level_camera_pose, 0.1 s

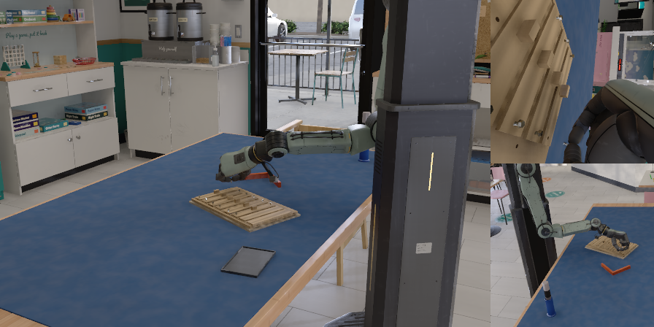R -54 589 1819, -14 64 75, -98 -1 -18, 0, tips 22 46 129, 25 66 131, 8 53 84, -13 49 75. Base. Camera 637, 0 28 96, 100 1 0
R487647705486564575402499482000t500500500i500500500m500500500r500500500 B500500500

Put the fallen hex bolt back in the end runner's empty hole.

R487647704474560576405498469000t500502499i501498499m500500501r500500501
